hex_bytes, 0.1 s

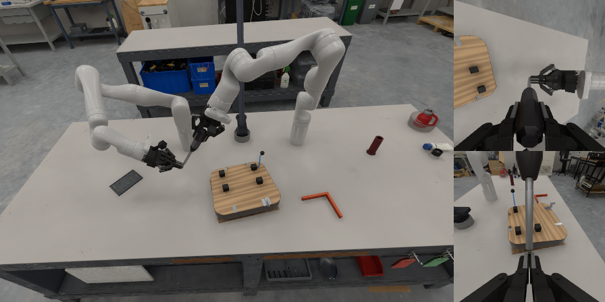R -251 711 638, 83 56 2, 2 0 -100, 2. L -126 548 641, -52 86 -2, -86 -52 -2, 31. Camera 929, -3 71 71, 100 5 0

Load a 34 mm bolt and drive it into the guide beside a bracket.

800800800800800800FF8800800800800800800C52
